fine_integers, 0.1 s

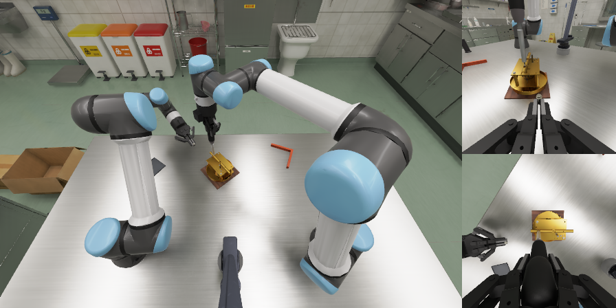R 463 80 297, 0 -1 -100, -78 -63 0, 35. L 553 203 110, -72 -59 -36, -63 78 -2, 3. Camera -86 -1 856, 60 -1 -80, -2 -100 0
46299,8035,29670,28310,-13472,109,3479,55302,20291,10983,6410,-18611,4645,254

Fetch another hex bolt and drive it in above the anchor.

46305,8043,29773,28313,-13472,100,2510,55695,16343,11266,6116,-17277,4860,21
